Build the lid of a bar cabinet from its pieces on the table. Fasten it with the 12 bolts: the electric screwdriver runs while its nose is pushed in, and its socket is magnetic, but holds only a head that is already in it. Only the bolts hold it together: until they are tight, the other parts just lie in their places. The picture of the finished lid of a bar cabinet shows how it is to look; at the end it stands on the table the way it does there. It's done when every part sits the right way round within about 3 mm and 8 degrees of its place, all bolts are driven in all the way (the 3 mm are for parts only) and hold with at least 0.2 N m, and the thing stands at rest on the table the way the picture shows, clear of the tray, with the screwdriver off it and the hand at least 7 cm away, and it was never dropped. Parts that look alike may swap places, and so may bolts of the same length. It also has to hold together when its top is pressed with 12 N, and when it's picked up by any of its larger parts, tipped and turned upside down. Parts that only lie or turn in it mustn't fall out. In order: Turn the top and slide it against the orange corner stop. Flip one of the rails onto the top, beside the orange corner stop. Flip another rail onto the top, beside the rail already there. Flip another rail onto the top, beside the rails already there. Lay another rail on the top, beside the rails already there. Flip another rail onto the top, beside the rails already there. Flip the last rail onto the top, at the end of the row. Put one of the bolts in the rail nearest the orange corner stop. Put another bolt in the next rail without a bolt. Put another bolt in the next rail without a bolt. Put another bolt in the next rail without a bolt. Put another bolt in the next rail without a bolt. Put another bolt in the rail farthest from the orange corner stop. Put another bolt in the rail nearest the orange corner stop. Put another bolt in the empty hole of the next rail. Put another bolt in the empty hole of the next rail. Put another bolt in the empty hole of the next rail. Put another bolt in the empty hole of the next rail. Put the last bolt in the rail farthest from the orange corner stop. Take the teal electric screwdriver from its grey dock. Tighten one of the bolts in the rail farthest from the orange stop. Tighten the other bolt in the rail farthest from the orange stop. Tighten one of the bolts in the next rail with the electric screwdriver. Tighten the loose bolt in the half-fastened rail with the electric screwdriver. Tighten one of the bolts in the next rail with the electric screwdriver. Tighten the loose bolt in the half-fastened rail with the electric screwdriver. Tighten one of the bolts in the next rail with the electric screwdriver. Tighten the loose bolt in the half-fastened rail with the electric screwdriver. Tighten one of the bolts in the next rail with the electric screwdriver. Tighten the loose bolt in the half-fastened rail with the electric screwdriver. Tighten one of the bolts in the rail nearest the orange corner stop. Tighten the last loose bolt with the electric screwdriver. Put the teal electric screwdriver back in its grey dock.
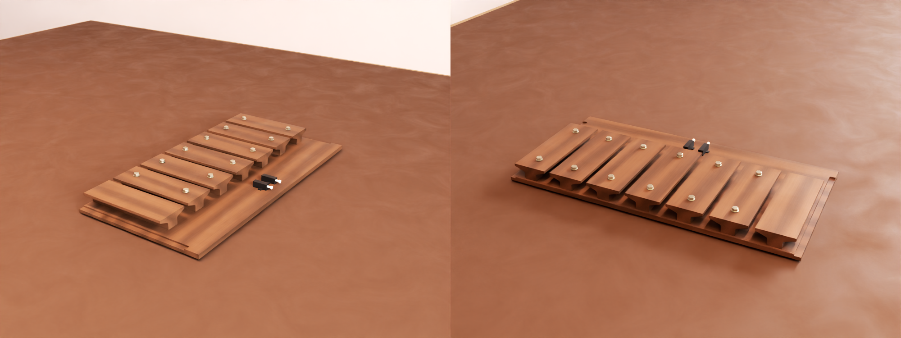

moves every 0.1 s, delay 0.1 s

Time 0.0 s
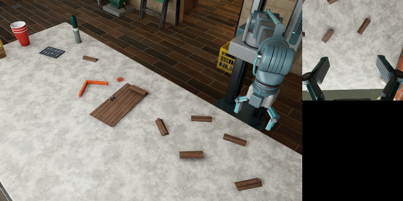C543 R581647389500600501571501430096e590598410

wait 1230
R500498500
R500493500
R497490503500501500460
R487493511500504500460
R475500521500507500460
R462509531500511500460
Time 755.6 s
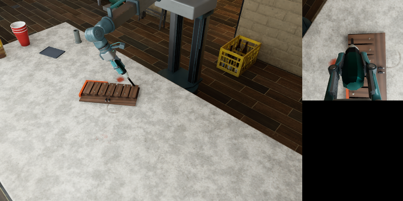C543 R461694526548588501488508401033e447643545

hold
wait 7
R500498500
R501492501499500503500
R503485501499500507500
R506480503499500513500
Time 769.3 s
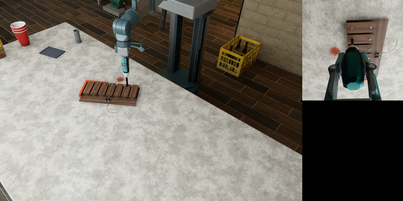C543 R468693528501600500486500401033e478636550

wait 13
R500507500
R499501500500500500500
R499497498502500499500
R498496491507500499500
R498499483513500498500
R497502476518500497500
R497504473520500497500
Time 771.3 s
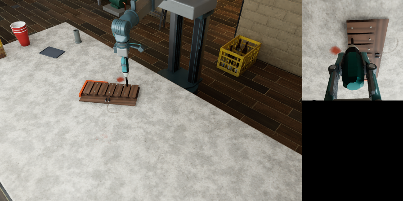C543 R467692525502600507486507401033e477635544

R496506473520501496500
R496508474520500496500
R496509474519500496500
R497509477517500497500
R498506484511500498500
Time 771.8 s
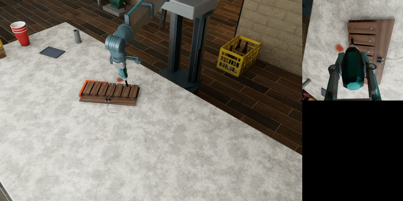C543 R465695513507591541488542410033e470643510

R499502492
R499498499
R499496501
hold
hold
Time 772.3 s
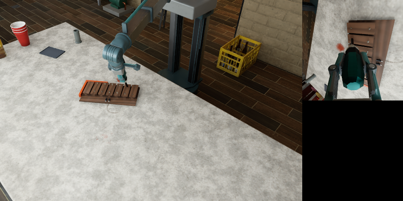C543 R465695510509588547488548413033e469644506

hold
hold
hold
hold
hold
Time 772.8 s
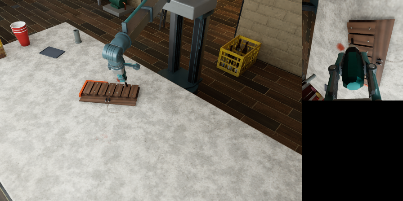C543 R465695510509588547488548413033e469644506

hold
hold
hold
hold
hold
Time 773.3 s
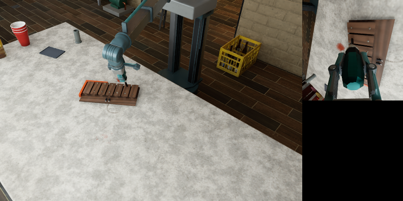C543 R465695510509588547488548413033e469644506

hold
hold
hold
hold
hold
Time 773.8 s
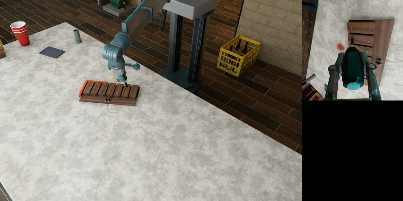C543 R465695510509588547488548413033e469644506

hold
R500498500
R500493500498500500500
R500485500495500501500
R501479500489500502500
R501476500484500503500
R501478500480500503500
R500482501478500503500
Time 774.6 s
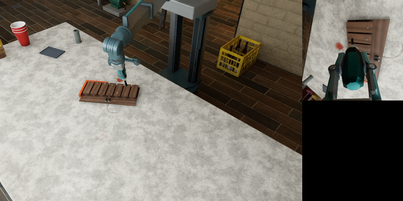C543 R465690510507592538488538408033e471637512

R500487502477500504500
R500490502478500504500
R501496502481500503500
R501502501486500502500
R500504500492500501500
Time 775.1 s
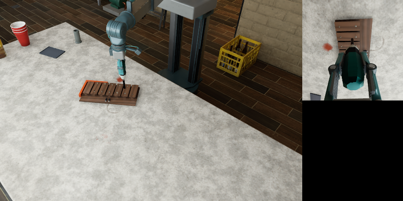C543 R465685511502600507486507401033e474629529

hold
hold
hold
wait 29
R502501500
R503502499
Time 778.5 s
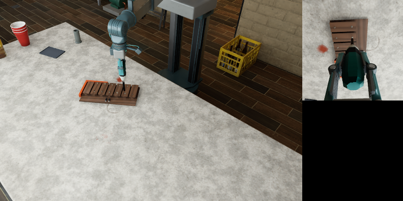C543 R465686511501600500486500401033e475630533

R503504499
R502505500
R500505500
R500504500
R500503500
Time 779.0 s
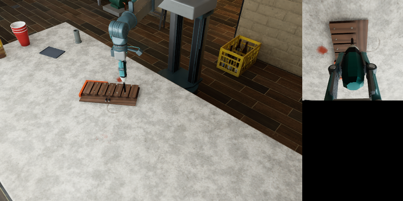C543 R466688511501600500486500401033e475632533

R500502500
R500502500
R500501500
hold
R500500500
